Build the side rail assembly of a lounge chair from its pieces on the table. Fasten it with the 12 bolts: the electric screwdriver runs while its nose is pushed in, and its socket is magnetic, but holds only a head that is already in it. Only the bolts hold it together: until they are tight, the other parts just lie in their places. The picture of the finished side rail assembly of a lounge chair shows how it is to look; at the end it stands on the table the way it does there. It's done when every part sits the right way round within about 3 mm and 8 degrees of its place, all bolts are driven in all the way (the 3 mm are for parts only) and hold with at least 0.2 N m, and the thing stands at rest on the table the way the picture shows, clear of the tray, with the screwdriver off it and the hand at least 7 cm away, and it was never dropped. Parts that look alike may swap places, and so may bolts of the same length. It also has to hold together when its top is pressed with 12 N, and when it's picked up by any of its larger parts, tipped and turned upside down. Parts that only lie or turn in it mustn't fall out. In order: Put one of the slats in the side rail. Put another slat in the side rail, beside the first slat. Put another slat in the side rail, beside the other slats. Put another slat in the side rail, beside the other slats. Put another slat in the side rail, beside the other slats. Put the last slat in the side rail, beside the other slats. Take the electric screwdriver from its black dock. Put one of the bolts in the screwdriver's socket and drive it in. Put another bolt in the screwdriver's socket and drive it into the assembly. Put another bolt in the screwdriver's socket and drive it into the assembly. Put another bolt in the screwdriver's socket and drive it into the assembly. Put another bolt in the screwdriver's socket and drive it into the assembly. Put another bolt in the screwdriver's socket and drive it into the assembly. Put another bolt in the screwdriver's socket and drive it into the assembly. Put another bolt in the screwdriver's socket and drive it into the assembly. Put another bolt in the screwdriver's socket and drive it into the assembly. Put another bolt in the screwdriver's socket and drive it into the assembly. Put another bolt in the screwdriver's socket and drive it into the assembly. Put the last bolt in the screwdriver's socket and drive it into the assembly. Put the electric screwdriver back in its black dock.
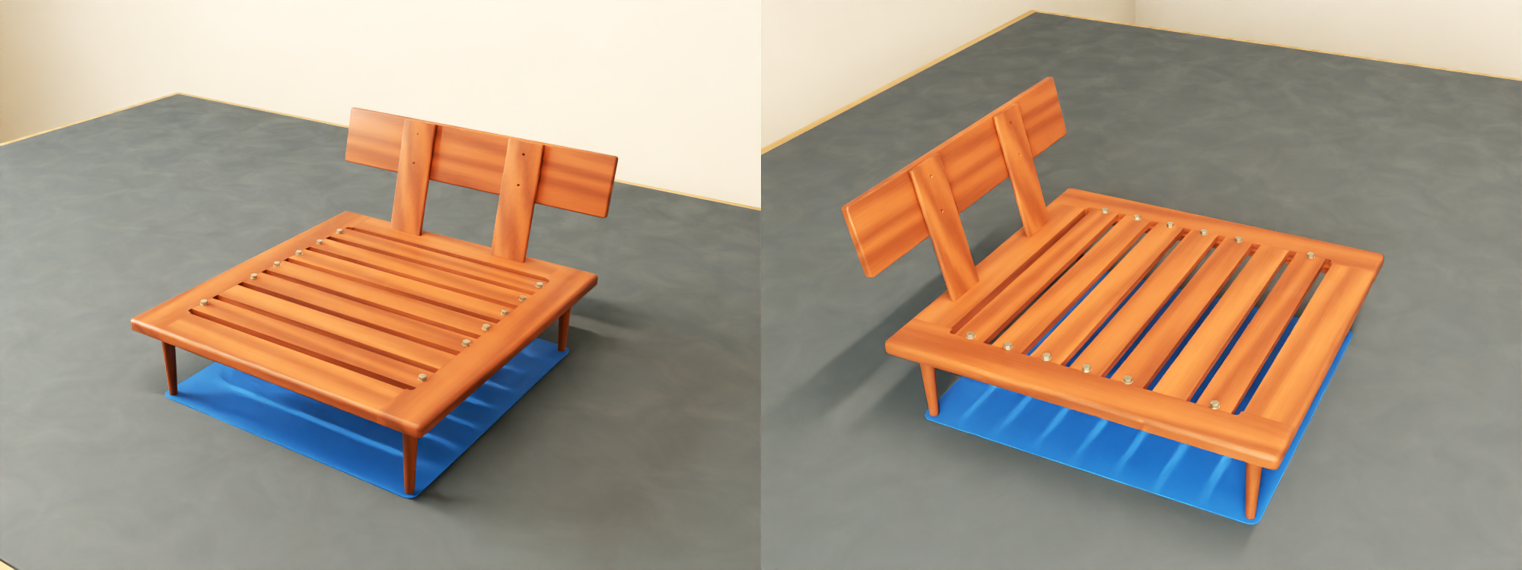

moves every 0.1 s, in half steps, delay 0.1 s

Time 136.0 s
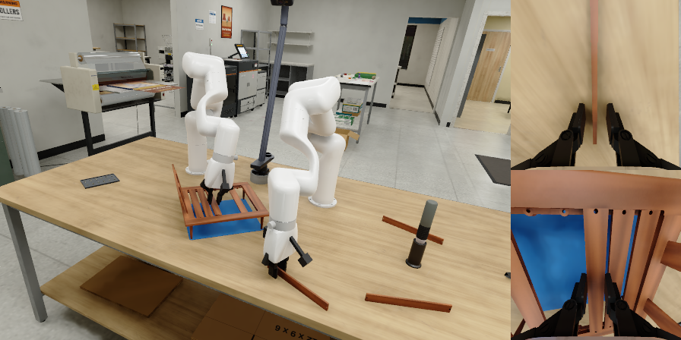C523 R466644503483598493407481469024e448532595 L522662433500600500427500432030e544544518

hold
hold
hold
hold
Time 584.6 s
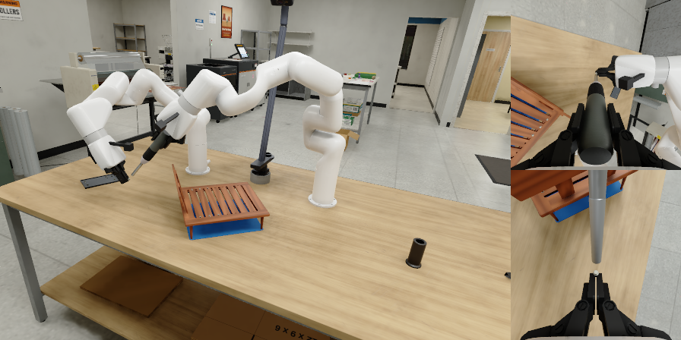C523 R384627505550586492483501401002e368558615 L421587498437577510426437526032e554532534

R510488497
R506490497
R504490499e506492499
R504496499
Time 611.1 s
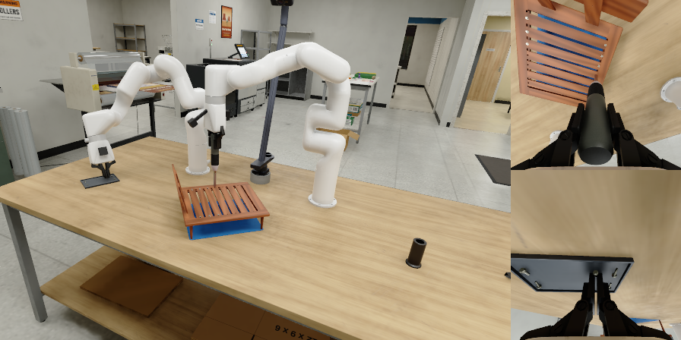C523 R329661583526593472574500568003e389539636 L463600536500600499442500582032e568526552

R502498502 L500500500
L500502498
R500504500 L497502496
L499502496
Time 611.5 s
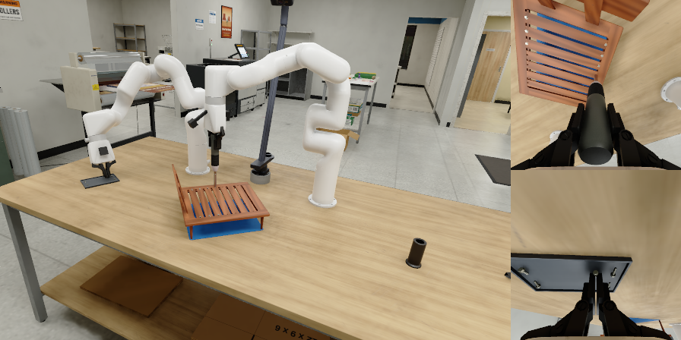C523 R330661583526593472574500568002e389539636 L463600536500600499442500582032e568526552

L502502498
L504502501
L504502503
L503502504
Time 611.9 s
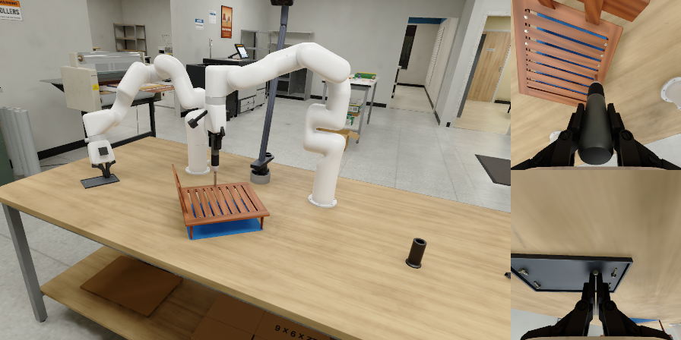C523 R330661583526593473574500568002e389539636 L463600536499600499442500582032e568526552

L499502504
L496502503
L496502501
L496502499
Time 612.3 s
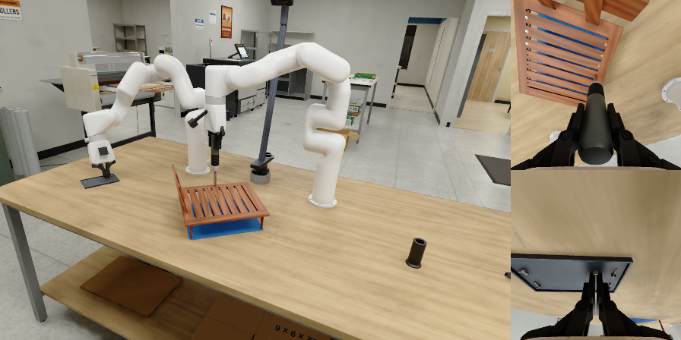C523 R330661583526593473574500568002e389539636 L463600536500600499442501582032e568526552

L497502496
L499500496
L501500496
L502500498
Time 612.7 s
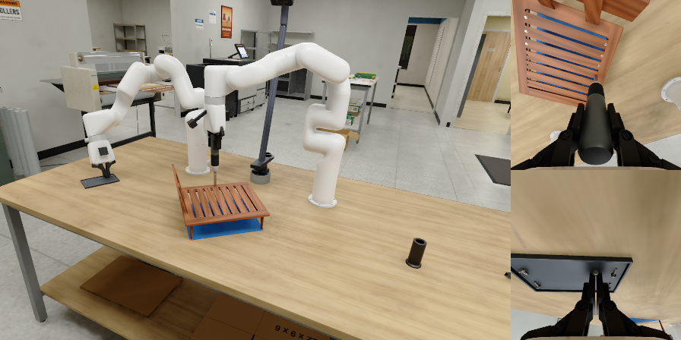C523 R330661583526593473574500568002e389539636 L462600536500600500442500582032e567526551

L502500502
hold
L498502502
L498504500
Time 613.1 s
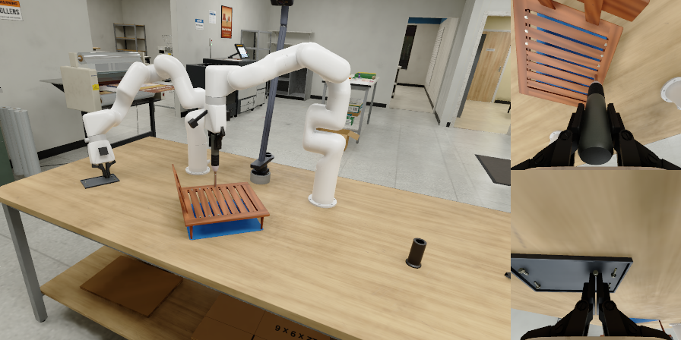C523 R330661583526593473574500568002e389539636 L463600536499600499442500582032e568526553

hold
hold
hold
hold
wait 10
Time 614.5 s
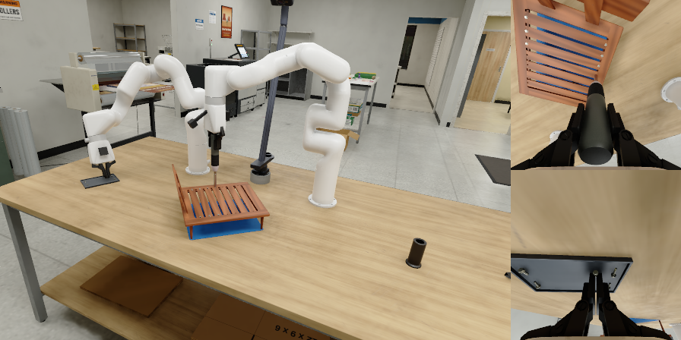C523 R330661583526593473574500568002e389539636 L463601536500600499442501582032e567526552

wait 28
R500502500
R500500500 L500504502
R502494500 L500506502
R502488500 L500508502
R502480498 L500510502
R502472500 L502510502
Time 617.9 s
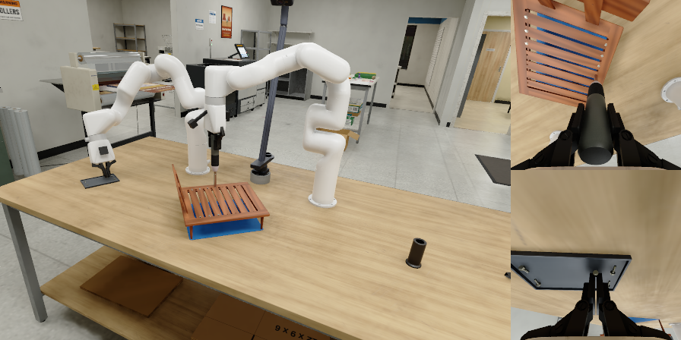C523 R330660583525593472574500568002e390538636 L463601536500600499442501582032e567526552

R504466497500494500500e522484485 L502512502
R503464494502486502500
R508466485504476503500 L500510500
R513468478507466505500
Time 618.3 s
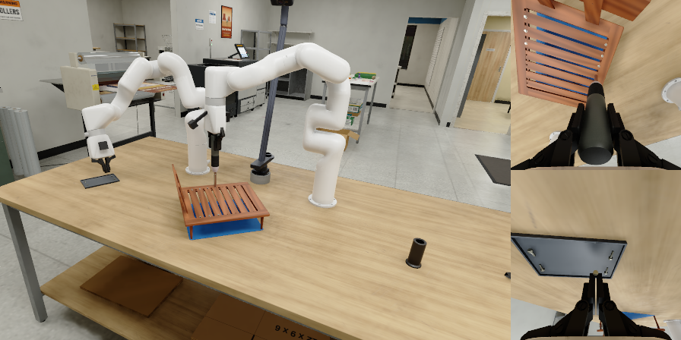C523 R331653582526593474571500571002e394535633 L463601536500600499442501582032e567526552

R522476469507452509500 L502510500
R527482462508442511500
R530488456506436513500
R532490449504430516500e516490472 L502510502
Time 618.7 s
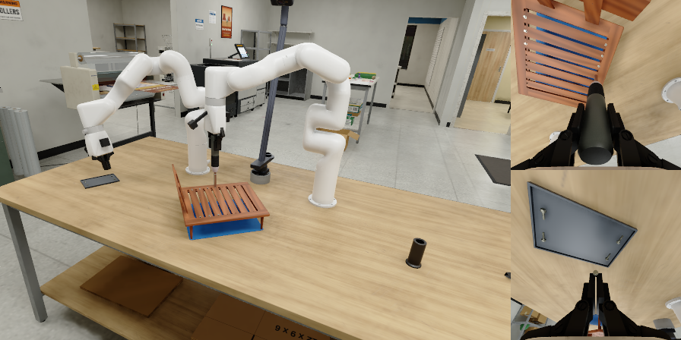C523 R335647576526596488543500590002e397533629 L463602536500600499442501582032e567526552

R530490450502428518500
R527488448500428518500
R527490448498428518500
R531492447496428517500e529488478
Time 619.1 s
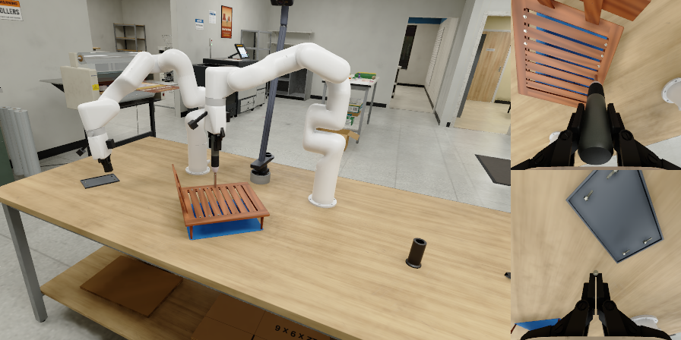C523 R341645565516599501489501599002e401530624 L463602536500600499442501582032e568526552

R529490448494428517500
R529488446490428515500 L500510500
R529490448488430514500
R529492446485428512500
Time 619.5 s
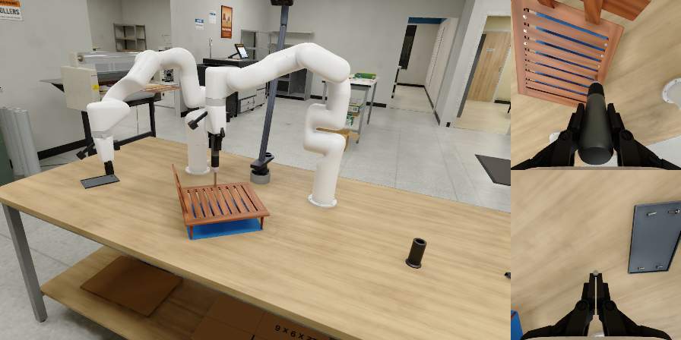C523 R348643553502600502439500579002e408528620 L463602536500600499442501582032e567526552

R531492443485428510500e512496500
R531492443485428506500
R533492443482426504500
R531490445482426502500
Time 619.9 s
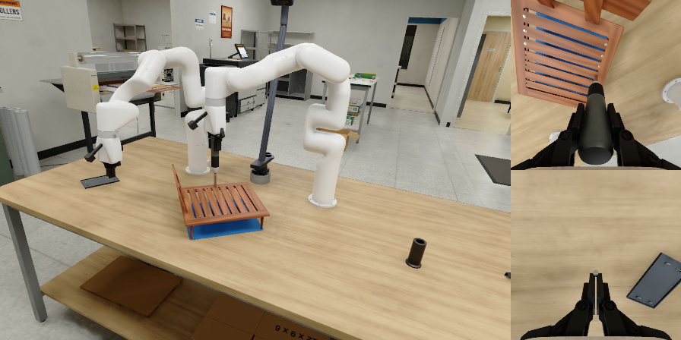C523 R355641541497600491406500535002e410527620 L463602536500600499442501582032e567526552

R533490447482428500500
R534490449482428498500 L502508500
R536490449481428496500
R535486447483428494500 L502508502
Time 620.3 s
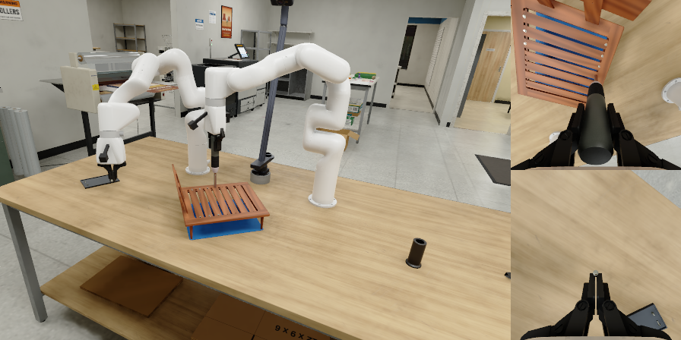C523 R362639530505597477402501480002e398532628 L463602536500600499442500582032e567526552

R534486449485428490500
R532488449486426488500
R532492451488428487500
R536492453490432487500 L500508500
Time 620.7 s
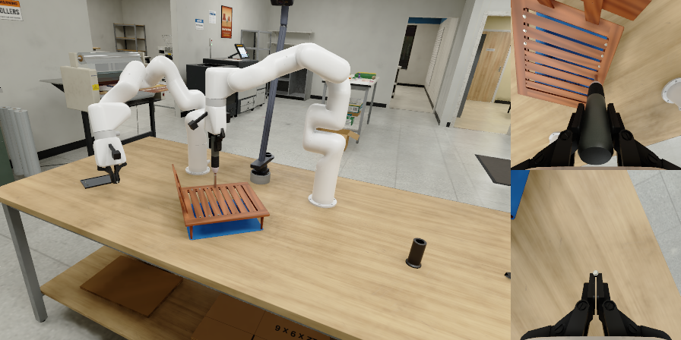C523 R370636518526593474428500431002e380545631 L463602536499600499442500582032e568526553

R537488457492438487500
R534484465496446488500 L498508500
R529480472499458490500
R525480476499470492500
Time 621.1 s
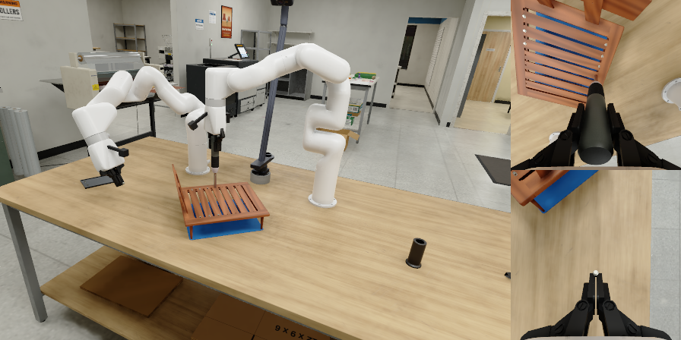C523 R377633509544588485467500406002e369557622 L463602536500600499442501582032e567526552

R518482483499482496500
R515486490500490498500
R509488495 L502508500
R506494499
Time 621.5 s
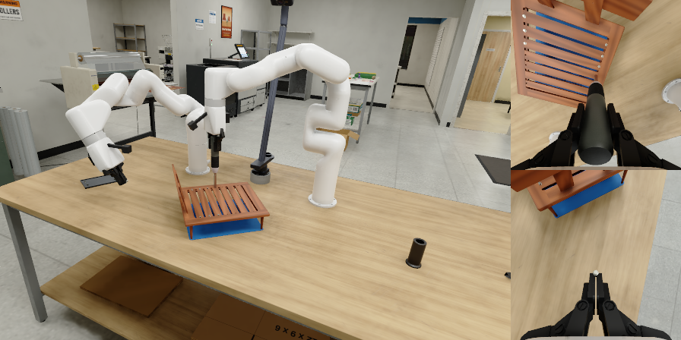C523 R382629506550586492483501401002e367560615 L463602536500600499442501581032e567526552

R504496499
L500510500
hold
hold
